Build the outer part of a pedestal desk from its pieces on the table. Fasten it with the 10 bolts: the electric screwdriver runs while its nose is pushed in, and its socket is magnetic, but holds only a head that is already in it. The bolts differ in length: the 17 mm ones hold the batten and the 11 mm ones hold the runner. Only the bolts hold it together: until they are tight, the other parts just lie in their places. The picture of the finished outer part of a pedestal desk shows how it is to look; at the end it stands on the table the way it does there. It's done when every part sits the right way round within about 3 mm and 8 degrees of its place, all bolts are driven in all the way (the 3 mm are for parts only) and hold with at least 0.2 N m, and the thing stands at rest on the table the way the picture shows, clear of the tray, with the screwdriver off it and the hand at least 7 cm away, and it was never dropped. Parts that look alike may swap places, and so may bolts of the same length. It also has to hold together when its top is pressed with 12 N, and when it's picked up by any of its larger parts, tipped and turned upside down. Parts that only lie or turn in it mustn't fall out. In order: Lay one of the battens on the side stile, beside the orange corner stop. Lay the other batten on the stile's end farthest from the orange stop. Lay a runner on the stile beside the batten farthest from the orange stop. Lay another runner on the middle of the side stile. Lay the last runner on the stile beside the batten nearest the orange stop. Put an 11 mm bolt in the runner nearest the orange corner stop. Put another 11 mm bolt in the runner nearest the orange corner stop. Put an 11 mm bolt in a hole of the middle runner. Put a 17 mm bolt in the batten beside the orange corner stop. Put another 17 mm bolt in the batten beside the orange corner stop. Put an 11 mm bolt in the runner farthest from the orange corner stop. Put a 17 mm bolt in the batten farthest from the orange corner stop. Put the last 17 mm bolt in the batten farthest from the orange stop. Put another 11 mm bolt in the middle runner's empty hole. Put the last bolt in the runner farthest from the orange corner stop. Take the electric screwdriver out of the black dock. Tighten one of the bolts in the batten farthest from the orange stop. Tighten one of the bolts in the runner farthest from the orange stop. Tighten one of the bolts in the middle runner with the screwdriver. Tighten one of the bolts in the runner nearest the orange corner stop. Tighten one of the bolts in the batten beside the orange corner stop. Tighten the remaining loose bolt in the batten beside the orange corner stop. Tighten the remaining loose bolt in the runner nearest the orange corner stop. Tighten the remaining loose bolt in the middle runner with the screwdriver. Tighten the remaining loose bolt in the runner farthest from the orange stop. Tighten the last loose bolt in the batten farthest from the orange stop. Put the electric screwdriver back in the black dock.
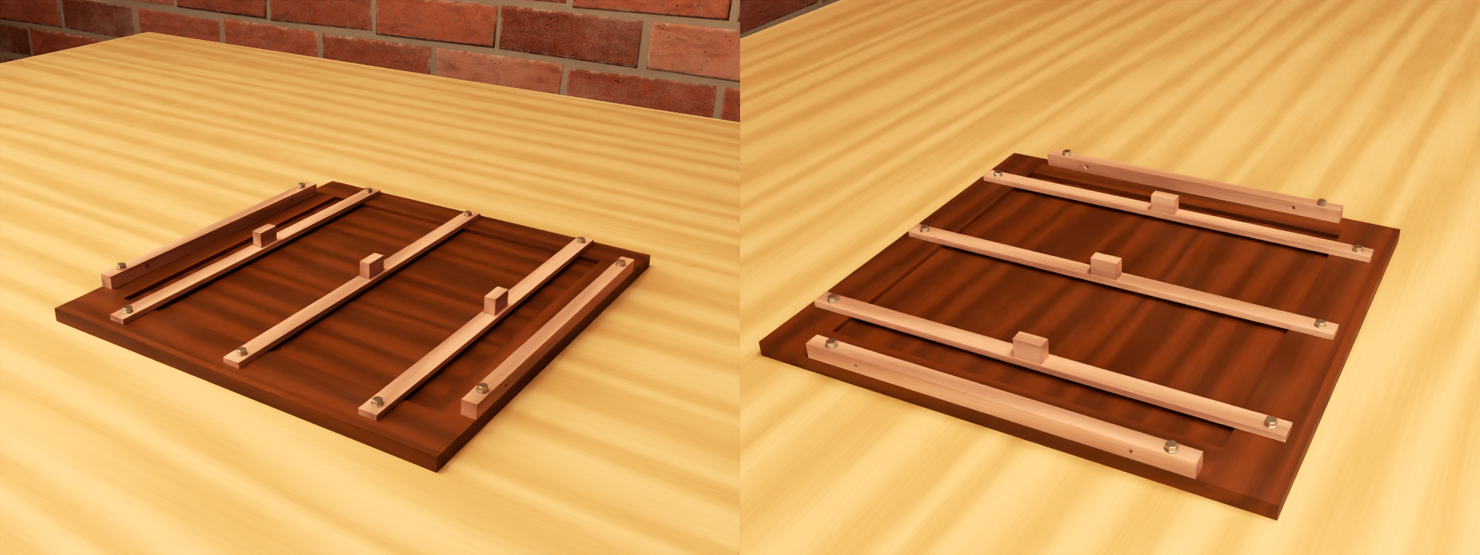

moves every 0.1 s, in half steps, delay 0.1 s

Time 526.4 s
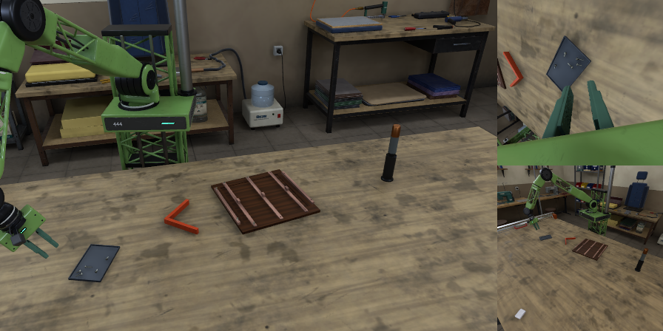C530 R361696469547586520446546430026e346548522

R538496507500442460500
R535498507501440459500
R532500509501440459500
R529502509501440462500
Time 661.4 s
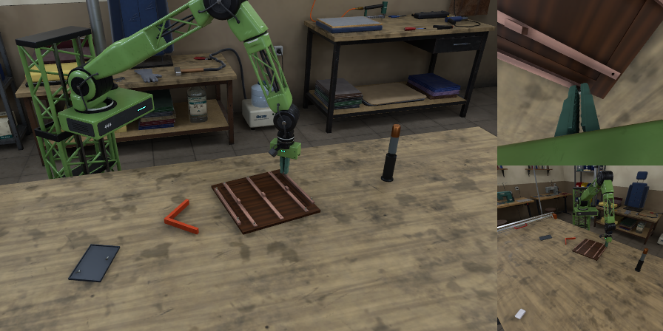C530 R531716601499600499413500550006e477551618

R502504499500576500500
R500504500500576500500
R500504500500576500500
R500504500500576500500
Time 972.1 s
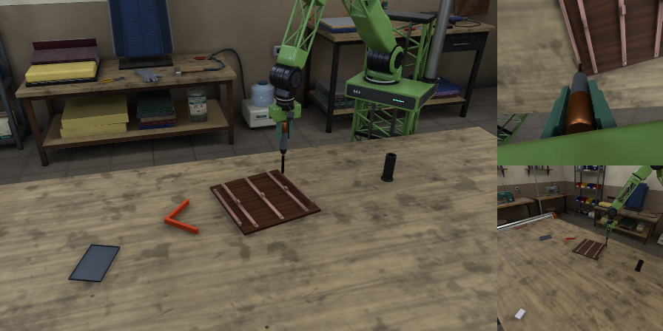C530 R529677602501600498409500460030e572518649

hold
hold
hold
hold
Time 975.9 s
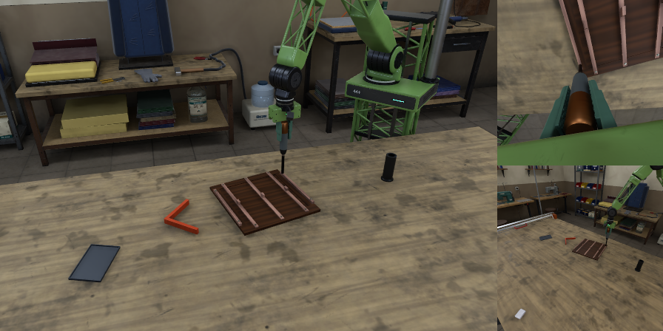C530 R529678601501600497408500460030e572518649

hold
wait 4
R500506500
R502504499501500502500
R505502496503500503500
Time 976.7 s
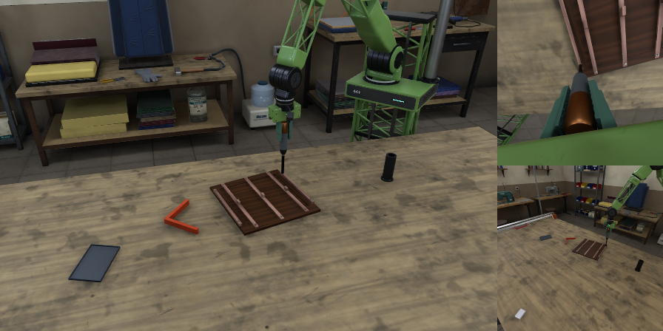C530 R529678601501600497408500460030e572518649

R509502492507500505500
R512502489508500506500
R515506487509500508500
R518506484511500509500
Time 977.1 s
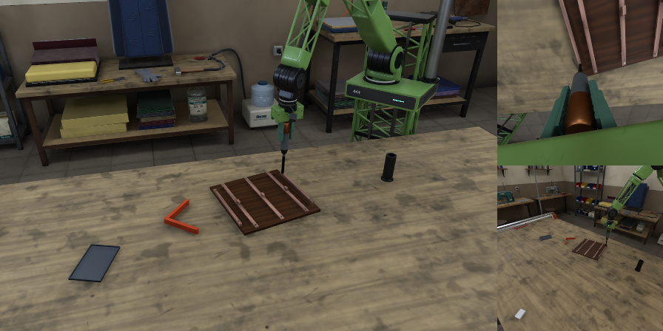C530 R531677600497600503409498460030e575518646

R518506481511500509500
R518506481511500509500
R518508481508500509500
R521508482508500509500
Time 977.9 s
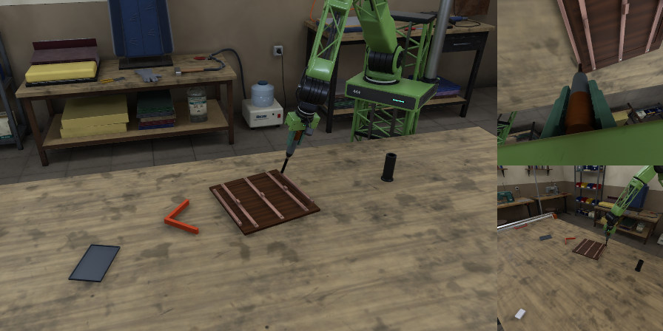C530 R537679594477594523410488458030e587523632

R514500488503500503500
R511488491
R503476497500500500500
R500468500
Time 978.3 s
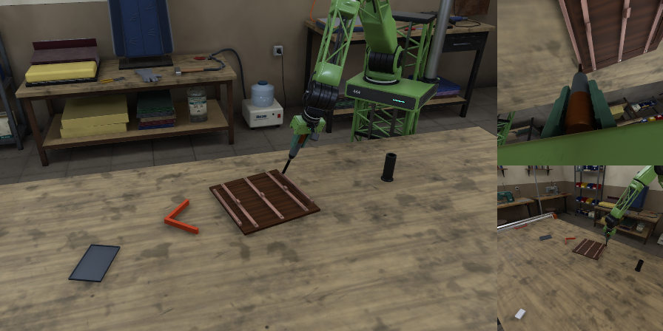C530 R539679591474593527411487457030e590524629

R502472499501500502500
R500478500
R500486500
hold
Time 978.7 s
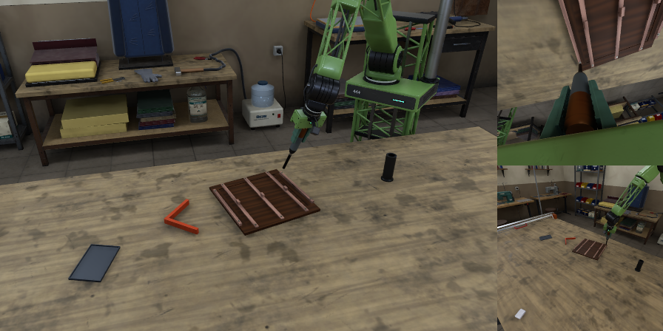C530 R540673591473592527411486457030e592521631

R500498500
hold
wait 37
R502492493499500498500
R505484485497500497500
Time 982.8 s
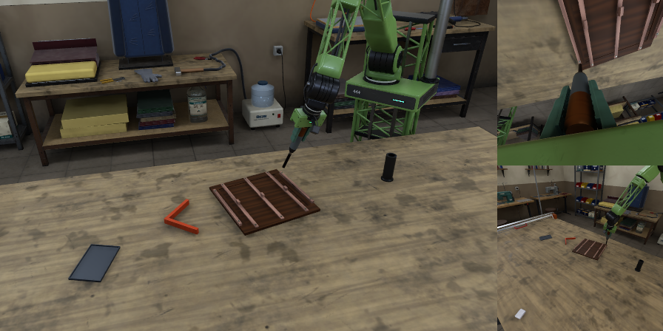C530 R539672591473592527411486457030e592520631

R512470468493502492500
R518460447487500488500
R523460429481500482500
R528468417477500477500
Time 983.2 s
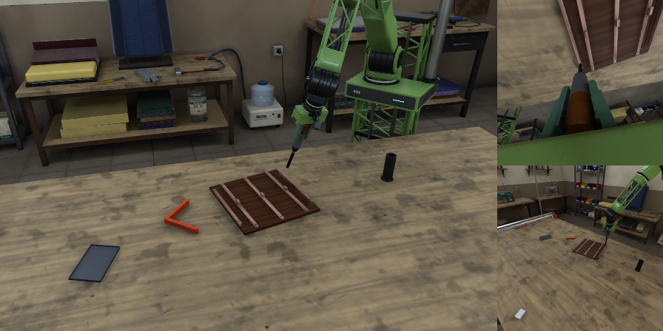C530 R542667584478595522410489458030e593518633

R530490410477500477500
R530510413476500479500
R525528425479500482500
R518534444484500485500
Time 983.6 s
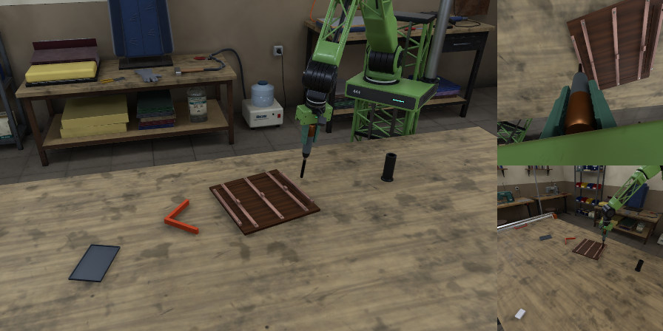C530 R548665566494600506409497460030e593519632

R511532464489500491500
R507522483
R503510497
hold
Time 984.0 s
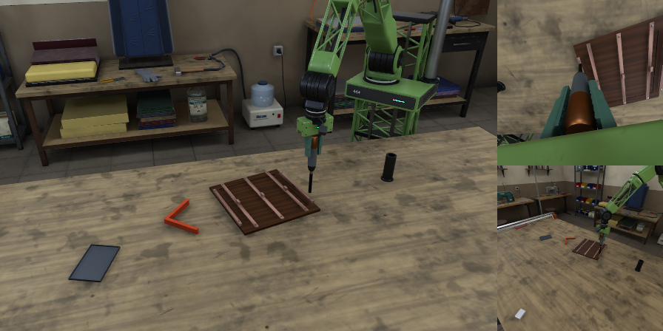C530 R550671557501600498408500460030e591524628

hold
hold
hold
hold
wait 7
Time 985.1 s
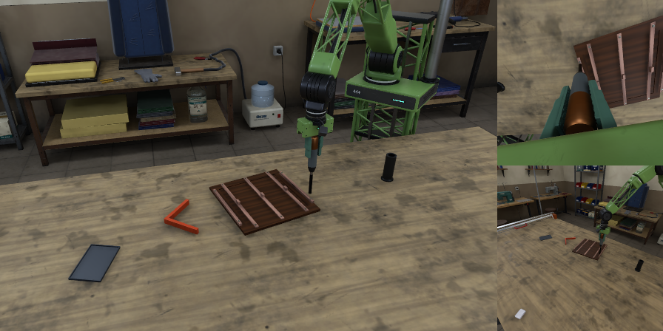C530 R550672558501600498408500460030e591525627

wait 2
R502504496
R503512492
R506516492
R505514496
R500510500
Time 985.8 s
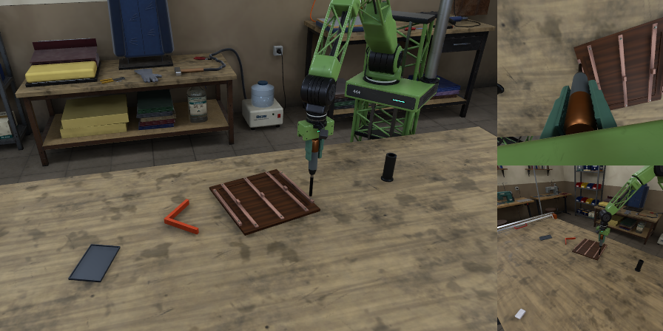C530 R551674556501600498408500460030e591527626

R500510500
R500512500
R500512500
R500512500
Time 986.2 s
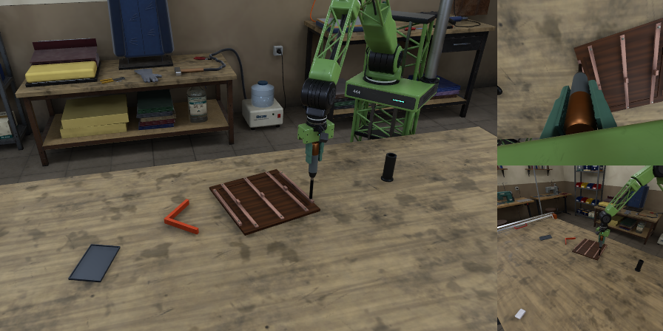C530 R551677556501600498408500460030e590528625

R500514500
hold
R500508500
R500510500
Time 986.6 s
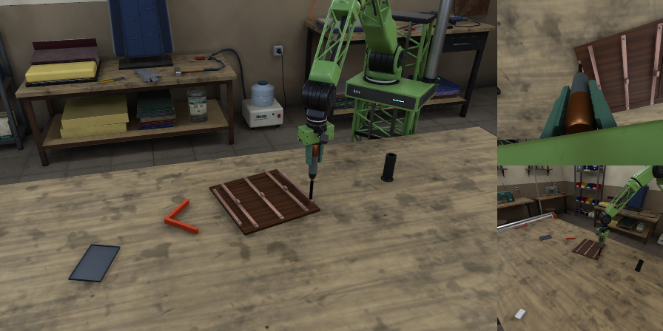C530 R551678556501600498409500459030e590529624

hold
hold
R500510500
hold
R500512500
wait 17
R500510500
R502508499
R502504496501500502500
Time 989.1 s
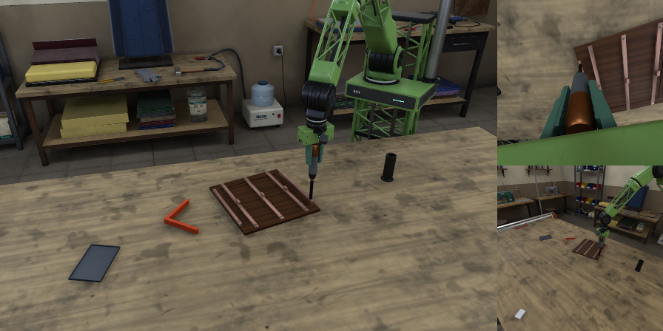C530 R551678556501600498408500460030e590529624

R506504492505500503500
R512504489508500506500
R515506487509500511500
R515506484509500511500
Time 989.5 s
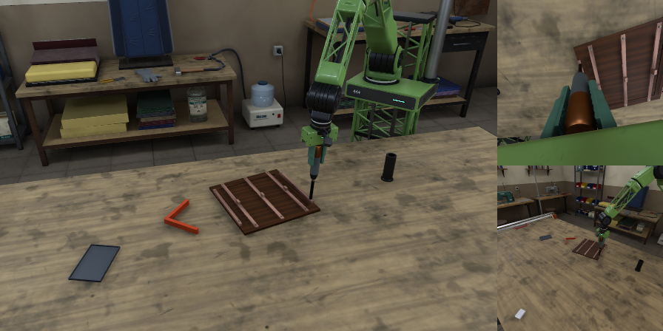C530 R553677555495600504409497460030e593530622

R515508481511500509500
R517508480511500509500
R518508481509500511500
R518512481508500509500
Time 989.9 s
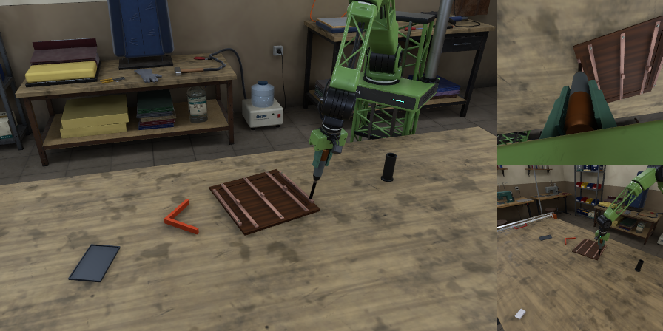C530 R556678551486598515409493459030e599533616

R517512483508500509500
R517512483508500509500
R517510483507500508500
R514508485505500506500
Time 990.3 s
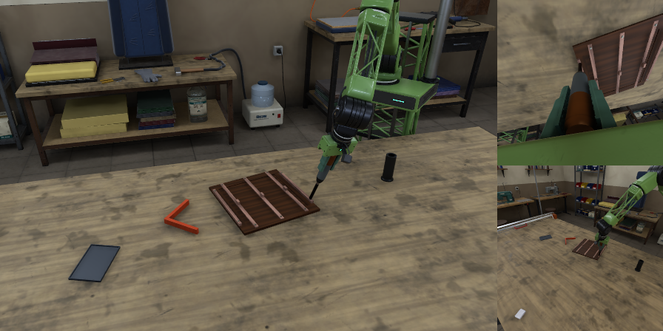C530 R559679548476594524410488458030e605538609

R511502488503500503500
R508490491500500500500
R505478493499500498500
R502466499
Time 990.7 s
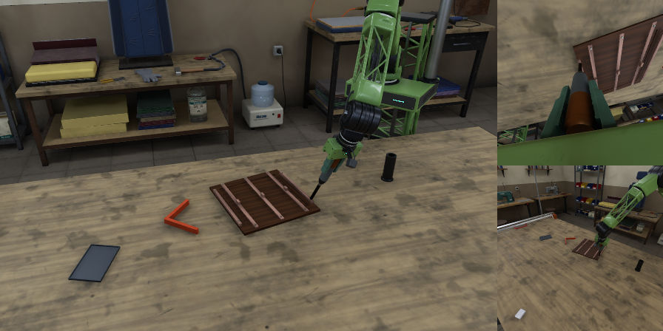C530 R561678546473592527410486458030e608540606

R501470502
R501478502
R500490500
hold
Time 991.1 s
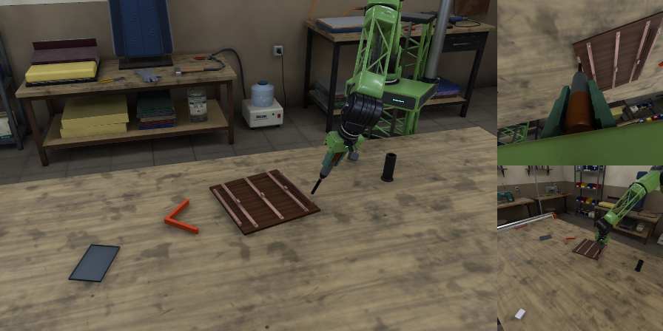C530 R561673546473592527410486458030e609537608

R500498500
hold
hold
R500498500
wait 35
R500488500
R500474500
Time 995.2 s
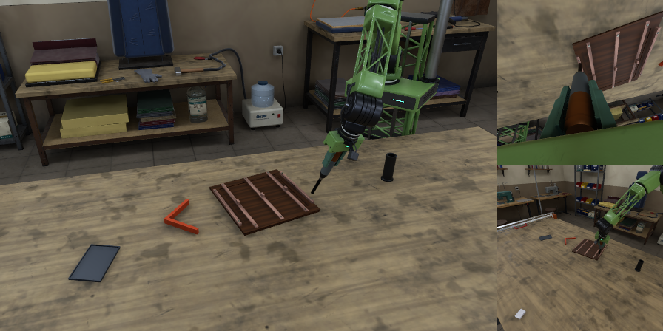C530 R561673546473592527410486458030e609537609

R500464500
R500462500
R500474500
R500488500
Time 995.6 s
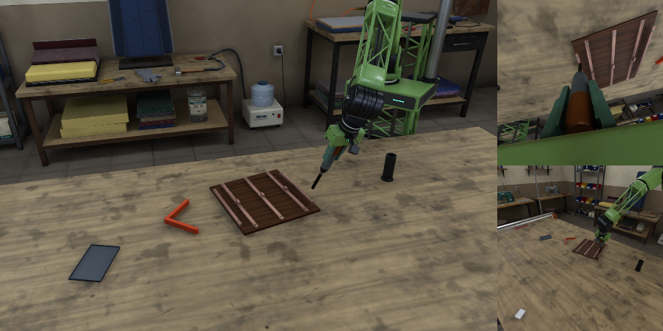C530 R561667546473592527410486458030e609533611

hold
hold
hold
B498501503
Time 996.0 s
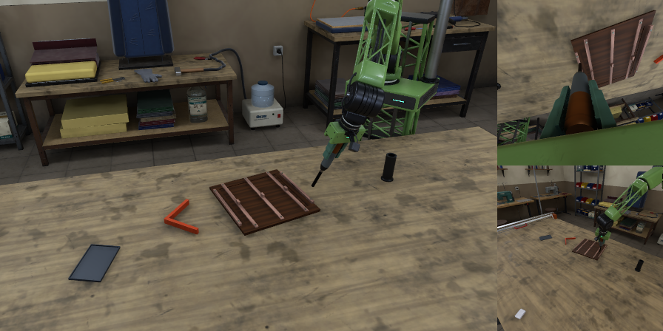C530 R561665546473592527410486458030e610533611

B491507514
B481516531
B474522543
B474522543
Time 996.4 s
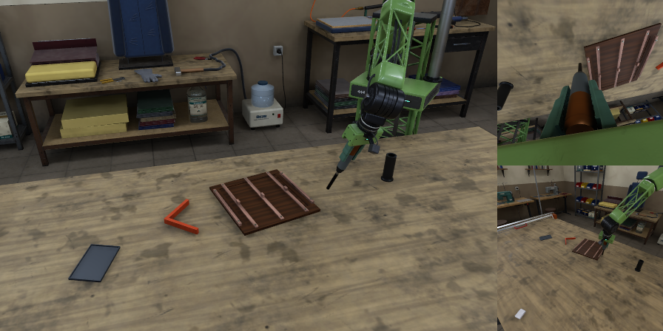C530 R580665541472592526413487453030e620533610

B482517531
hold
hold
hold
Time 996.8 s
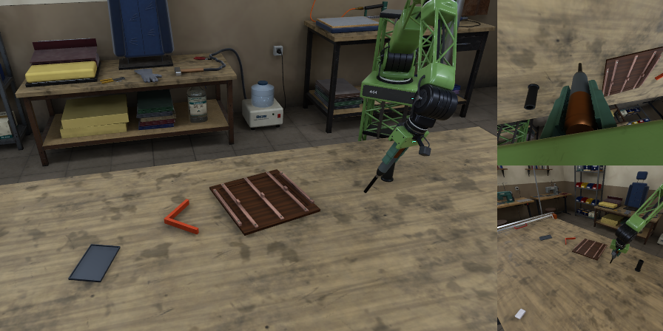C530 R606665537469592523417486446030e645533608

hold
hold
hold
hold
hold
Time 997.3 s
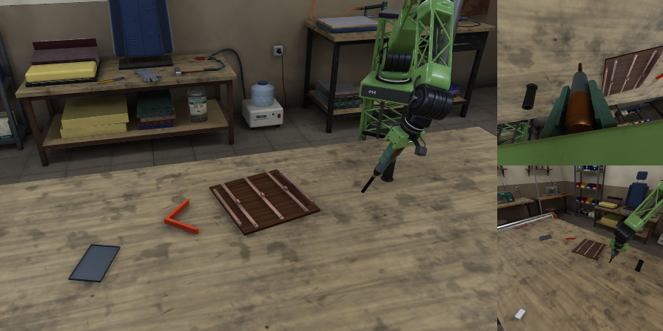C530 R604665537470592524417486446030e643533609

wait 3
R501496502
R504492510499500498500
R509484522497502497500
R516470539496502495500
R521460554493502492500
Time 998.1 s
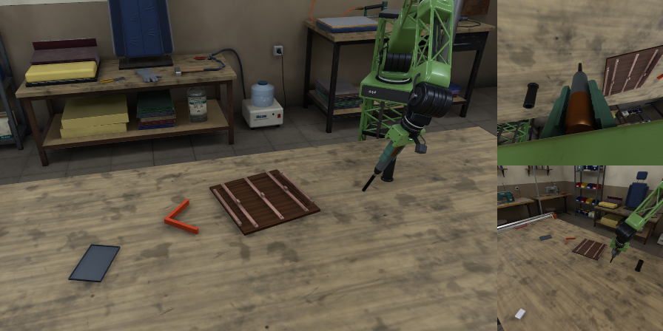C530 R605664539471593523416487447030e643530611

R527456570492504491500
R532456579491506489500
R536460583492506488500
R534464587492504488500
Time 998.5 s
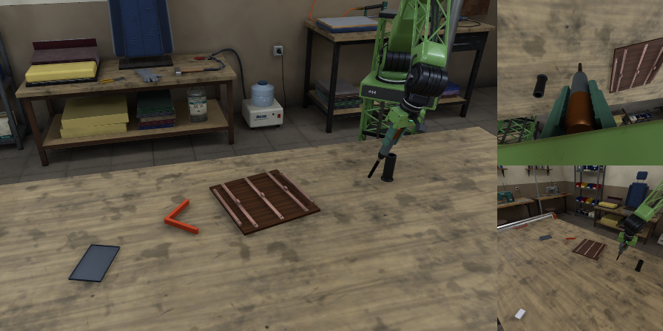C530 R610656553477596518414488450030e645516623

R534472587492506488500
R535476589491506487500
R534480590491506487500
R534484590489506488500
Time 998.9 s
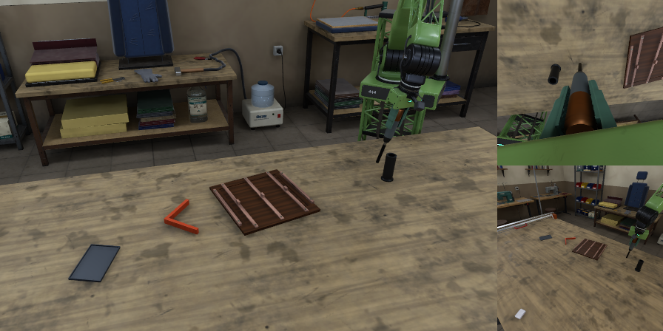C530 R618650571486598511412493454030e647502639

R537492590489504488500
R535500589491504487500
R532506581492504488500
R527510570495504491500
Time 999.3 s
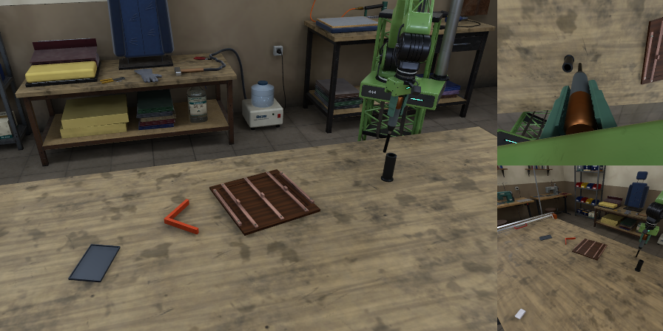C530 R626648591495600504410497457030e648491653

R519508549495504494500
R511506530
R505502514
hold
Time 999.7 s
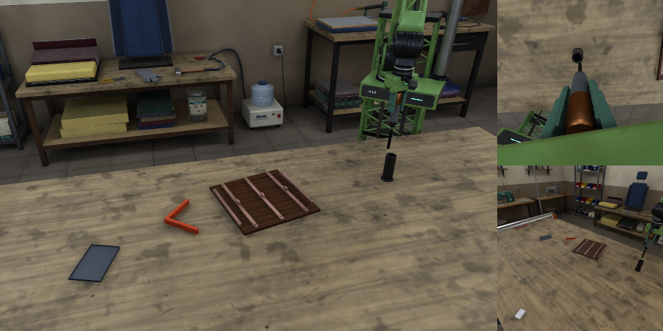C530 R630650602500600500408499460030e648488659

hold
hold
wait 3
R500498500499500498500
hold
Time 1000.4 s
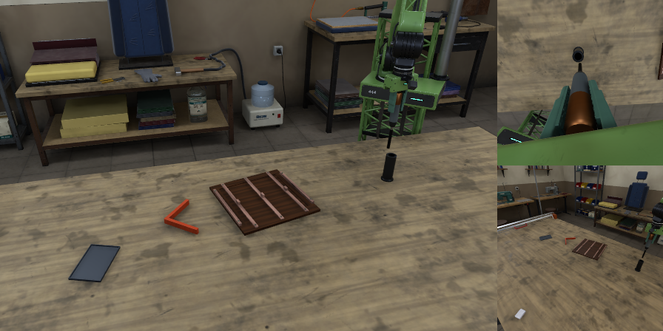C530 R630650602500600500408500460030e648488659

hold
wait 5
R500500500
R502504496
R505508490
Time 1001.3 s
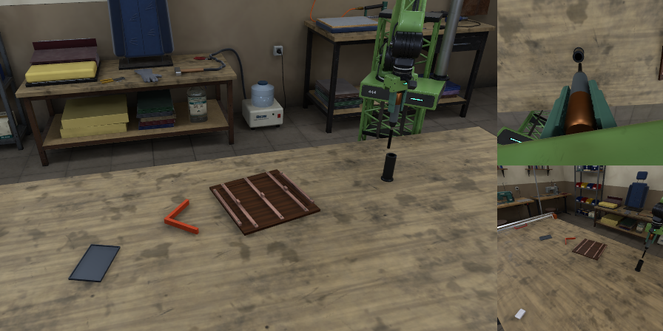C530 R630650602500600499408500460030e648488659

R508516482
R510526481
R508536482
R505542488
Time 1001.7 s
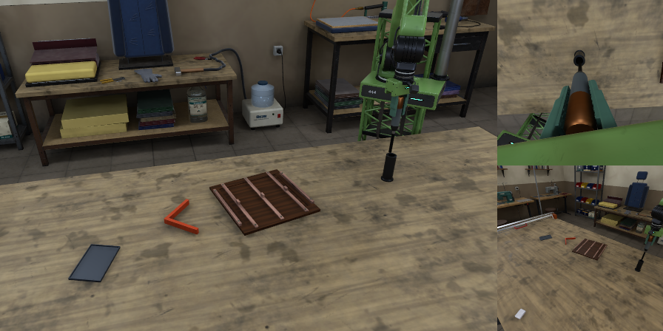C530 R632654599500600499408500460030e648491655

R502546493
R502548499
R501542502
R500534503
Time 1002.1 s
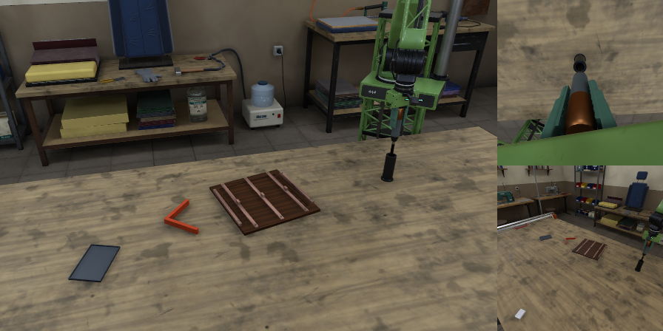C530 R632664597500600499408500460030e646497646

R500528500
R500524500
R500520500
R500518500
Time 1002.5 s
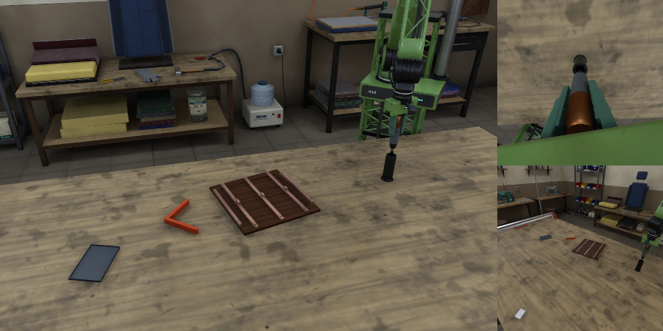C530 R632671598500600499408500460030e644501640

R500520500
R500520500
R500514500
R500508500
